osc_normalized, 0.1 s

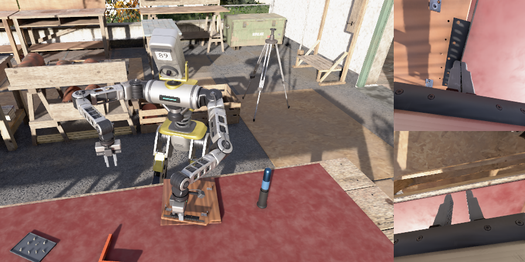R 438 -182 142, 0 0 -100, -52 86 0, 26. L 569 227 49, -1 0 -100, 99 13 -1, 0. Base. Camera 1331 532 1005, -81 -25 -53, -30 95 0

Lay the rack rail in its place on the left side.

[0.000, 0.000, 0.000, 0.000, 0.000, 0.000, 0.53, -0.028, -0.005, -0.012, 0.015, -0.014, -0.001, 1.00, 0.000, 0.000, 0.000]
